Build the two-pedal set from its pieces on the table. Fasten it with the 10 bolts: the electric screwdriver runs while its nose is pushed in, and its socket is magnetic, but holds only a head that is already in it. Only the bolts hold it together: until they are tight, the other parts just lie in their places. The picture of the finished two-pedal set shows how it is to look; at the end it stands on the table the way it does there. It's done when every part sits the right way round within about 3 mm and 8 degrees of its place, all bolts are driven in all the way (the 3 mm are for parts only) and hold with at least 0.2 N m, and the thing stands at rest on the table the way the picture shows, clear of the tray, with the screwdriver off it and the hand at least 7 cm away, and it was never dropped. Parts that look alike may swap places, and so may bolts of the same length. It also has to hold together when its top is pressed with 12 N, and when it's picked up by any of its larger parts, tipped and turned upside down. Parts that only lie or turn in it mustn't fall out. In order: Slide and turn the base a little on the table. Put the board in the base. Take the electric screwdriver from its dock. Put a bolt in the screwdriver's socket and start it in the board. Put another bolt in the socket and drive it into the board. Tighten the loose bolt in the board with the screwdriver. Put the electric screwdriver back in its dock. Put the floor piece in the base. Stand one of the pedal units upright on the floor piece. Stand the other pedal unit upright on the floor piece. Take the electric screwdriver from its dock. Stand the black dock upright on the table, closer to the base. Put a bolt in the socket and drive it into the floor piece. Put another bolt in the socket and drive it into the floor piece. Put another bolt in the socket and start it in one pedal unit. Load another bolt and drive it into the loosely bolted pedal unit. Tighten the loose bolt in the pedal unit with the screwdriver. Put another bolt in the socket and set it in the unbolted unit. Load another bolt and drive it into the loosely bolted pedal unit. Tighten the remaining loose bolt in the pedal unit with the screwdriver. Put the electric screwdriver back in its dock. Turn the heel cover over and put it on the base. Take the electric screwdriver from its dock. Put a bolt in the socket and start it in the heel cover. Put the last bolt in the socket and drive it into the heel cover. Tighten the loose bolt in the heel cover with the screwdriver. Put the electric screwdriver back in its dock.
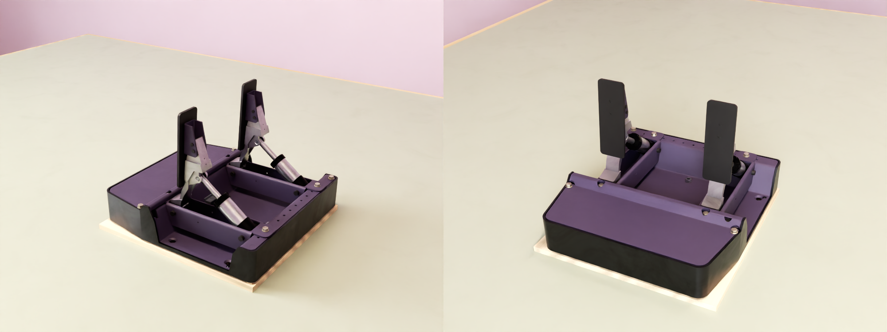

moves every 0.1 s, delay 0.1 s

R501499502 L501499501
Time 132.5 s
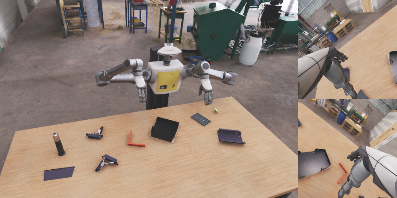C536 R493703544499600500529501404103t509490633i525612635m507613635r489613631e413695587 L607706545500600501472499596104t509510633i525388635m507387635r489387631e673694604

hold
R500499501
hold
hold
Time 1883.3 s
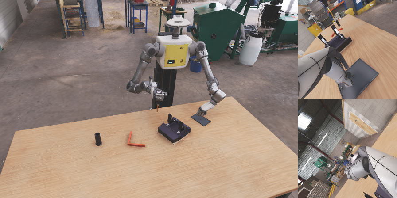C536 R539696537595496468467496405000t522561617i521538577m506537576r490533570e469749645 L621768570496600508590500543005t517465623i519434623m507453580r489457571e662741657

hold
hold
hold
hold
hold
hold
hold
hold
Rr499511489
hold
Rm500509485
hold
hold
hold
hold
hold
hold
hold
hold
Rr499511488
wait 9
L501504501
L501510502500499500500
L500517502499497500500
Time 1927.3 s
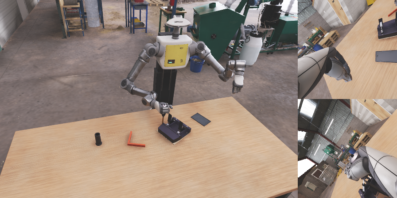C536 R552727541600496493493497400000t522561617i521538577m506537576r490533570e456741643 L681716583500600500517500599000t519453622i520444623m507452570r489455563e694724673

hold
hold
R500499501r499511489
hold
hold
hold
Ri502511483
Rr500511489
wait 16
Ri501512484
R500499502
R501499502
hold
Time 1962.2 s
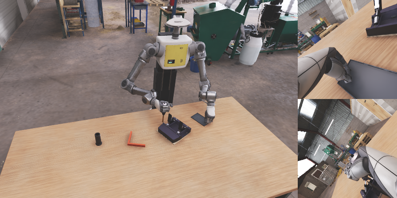C536 R552723542600496493493497400000t522561617i521538577m506537576r490533570e457742643 L631779561491600499494500600000t519455622i520443624m507453576r490456567e648753670

L496499507499481500500m500500497r500500497e498501503
Ri502511483 L495500507500481500500m500500497r500499497e495502501
L495500507500481500500m500500497r500499497e498501499
L495499507500481500500m500500497e502498496
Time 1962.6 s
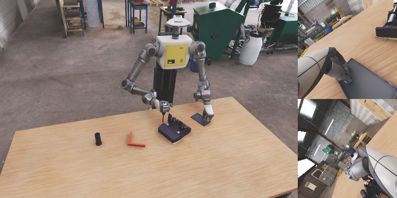C536 R552723542600496493493497400000t522561617i521538577m506537576r490533570e457742643 L629779564491600496467501594000t519455622i520443624m507453572r490456563e647754672

L496499507500481500500m500499498r499499498e500498495
L496499507500481500500m500499498e498498493
Ri501511483 L495500507500481500500m500499499r500499499e495498492
L495499507500481500500r500499500e496497489
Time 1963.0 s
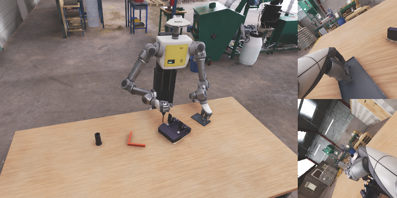C536 R552723542600496493493497400000t522561617i521538577m506537576r490533570e457742643 L627779567493599493439501579000t519455622i520443624m507452569r489455561e646754671

L495499507501481500500e500495487
L496499507501481500500e500494485
L496500507501481500500
L496500507501481500500e481500489
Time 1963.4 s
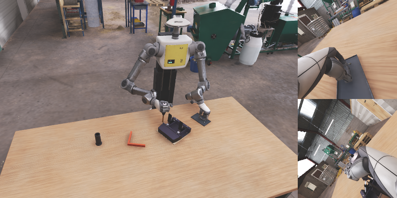C536 R552723542600496493493497400000t522561617i521538577m506537576r490533570e457742643 L625779569495599492421501562000t519455622i520443624m507452569r489454561e645752667

L495500507501481501500
L495500507501482500500
L496500507501483500500
L497501505501488500500
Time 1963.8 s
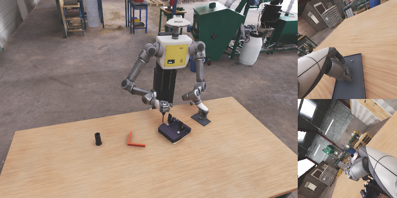C536 R552723542600496493493497400000t522561617i521538577m506537576r490533570e457742643 L623779572497600491407500536000t519455622i520443624m507452569r489454561e634753664

L499503502501494500500
hold
hold
hold
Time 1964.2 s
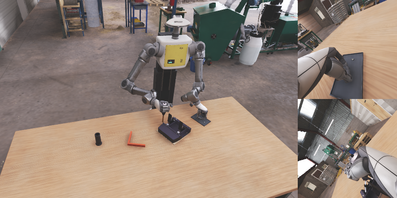C536 R552723542600496493493497400000t522561617i521538577m506537576r490533570e457742643 L623780572497600492405500531000t519455622i520444623m507452569r489454561e632753663

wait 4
Lt500496498i500504498m500500501r500500501
Lt500501499i500499499m500501505r500502504
Lt499507500i499493500r500501506
Lt499509500i499491500m499501508r500501506
Li499492501r500501506
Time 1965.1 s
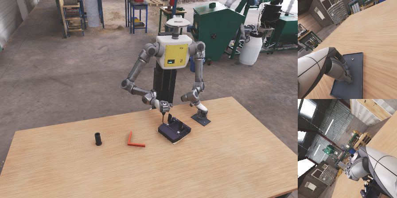C536 R552723542600496493493497400000t522561617i521538577m506537576r490533570e457742643 L623780572497600492405500531000t518459622i519440623m507453573r489455566e632753663

Li499494501m500500505
hold
Li499497501m500500502
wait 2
L501498501
L501495501
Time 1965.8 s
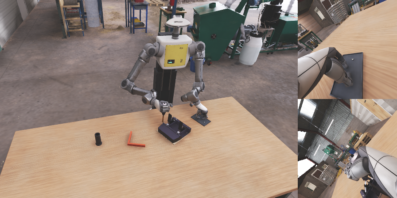C536 R552723542600496493493497400000t522561617i521538577m506537576r490533570e457742643 L623780572497600492405500531005t517465622i518434623m507453580r489456571e632753663

L500488501
L499478501i500501500
L499474502i500502500e502495490
Rr499511488 L500477501
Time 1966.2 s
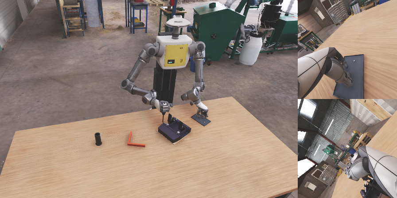C536 R552723542600496493493497400000t522561617i521538577m506537576r490533570e457742643 L623775572497600492405500531006t517465622i518432624m507453580r489456571e632752662

L501484501
hold
hold
hold
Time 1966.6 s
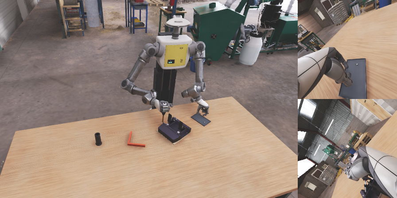C536 R552723542600496493493497400000t522561617i521538577m506537576r490533570e457742643 L622769573497600492405500531005t517465622i518433624m507453580r489456571e632751659

hold
Rr499511489
hold
hold
hold
hold
hold
hold
hold
hold
hold
hold
hold
hold
hold
hold
hold
hold
hold
hold
hold
Rr499511490
hold
hold
hold
hold
hold
hold
Rr499511489
hold
hold
hold
hold
hold
hold
hold
hold
hold
hold
hold
hold
Rm501509485
hold
hold
hold
Rm500509485
hold
hold
hold
hold
Rr500511489
hold
hold
hold
Rr499511489
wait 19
Rm500509485
hold
hold
hold
hold
hold
Rr498511489
Ri501512484
hold
hold
Rr499511489
hold
hold
Rr500511489
hold
hold
hold
Ri502511483
hold
hold
hold
hold
hold
hold
hold
hold
hold
hold
hold
hold
L501499501500501500500
L501499501500503500500t500501500i500500499
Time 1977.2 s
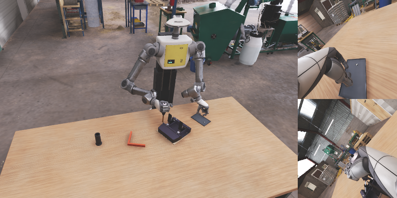C536 R552723542600496493493497400000t522561617i521538577m506537576r490533570e457742643 L622769573497600492405500531005t517465622i518433624m507453580r489456571e632751659

Ri501511483r499511488 L502499501499507500500t500502500i500499499
L502499501499511500500i500499500
L502498500499515500500
L502498500499517500500
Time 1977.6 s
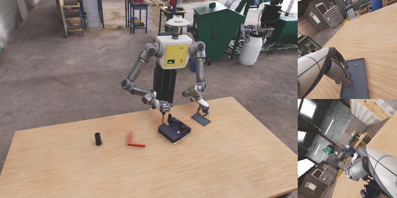C536 R552723542600496493493497400000t522561617i521538577m506537576r490533570e457742643 L623768572496600492411500545008t517466622i518432624m507453580r489456571e637752662

Rr499511489 L503499500499518500500e524499509
L504500501499519500500
L504499500499519500500
L503498500499518500500
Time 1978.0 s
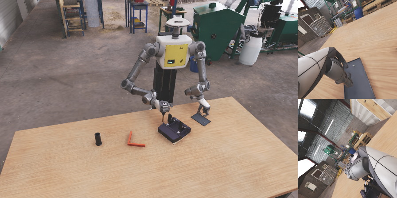C536 R552723542600496493493497400000t522561617i521538577m506537576r490533570e457742643 L624769572495600492424501565008t517467622i518432624m507453580r489456571e645751665

L503498499499518500500
L503499500499518500500
L504499500499518500500
L504498500499519501500e526492506
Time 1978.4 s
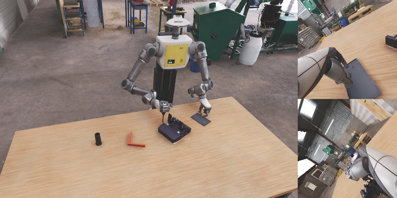C536 R552723542600496493493497400000t522561617i521538577m506537576r490533570e457741643 L625768571494600493443503582008t517467622i518432624m507453580r489456571e654750668

L503499500499519501500
L503499500499518500500
L503499500500518500500
L503498500500518500500
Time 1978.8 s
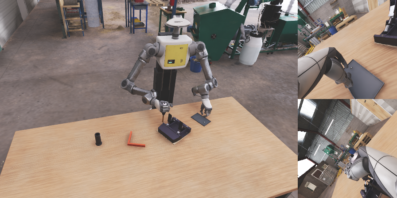C536 R552723542600496493493497400000t522561617i521538577m506537576r490533570e457742643 L626768570493600494468503595008t517467622i518432624m507453580r489456571e664747670

L504498499500519501500
L504498499500519501500
L503499499500518500500e523483498
L503499500500518500500
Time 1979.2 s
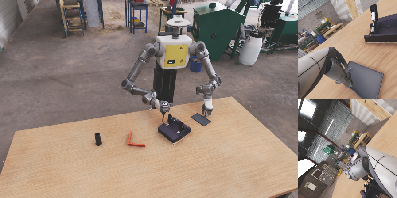C536 R552723542600496493493497400000t522561617i521538577m506537576r490533570e457742643 L627768570491600497495503600008t517467622i518432624m507453580r489456571e673742671

L503498500500518500500
L503498500500518501500
L503498499501518501500
L503498499501519500500
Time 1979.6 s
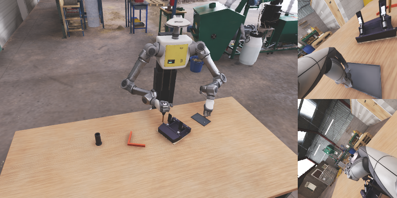C536 R552723542600496493493497400000t522561617i521538577m506537576r490533570e457742643 L628768569491600499521502598008t517467622i518432624m507453580r489456571e682735670

L503498499501519500500
L503498499501518500500
L503499499501518500500
Rr499511490 L503499499501518500500
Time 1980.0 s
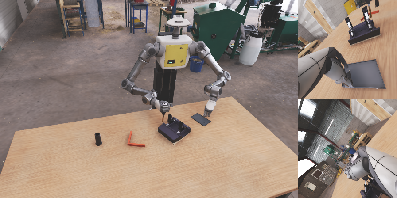C536 R552723542600496493493497400000t522561617i521538577m506537576r490533570e457742643 L629768568493600503546501589008t517467622i518432624m507453580r489456571e688726666

L502498499501517500500
L502498499501515500500
L501498500501511500500
L502499501501507500500
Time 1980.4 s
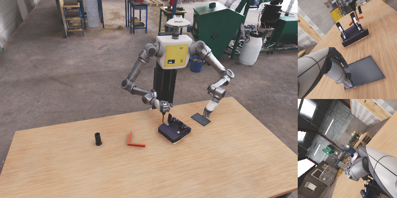C536 R552723542600496493492497400000t522561617i521538577m506537576r490533570e457742643 L629768568494600506566500575008t517467622i518432624m507453580r489456571e692719661

L501499501501504500500
Rr499511489 L501499501
hold
hold
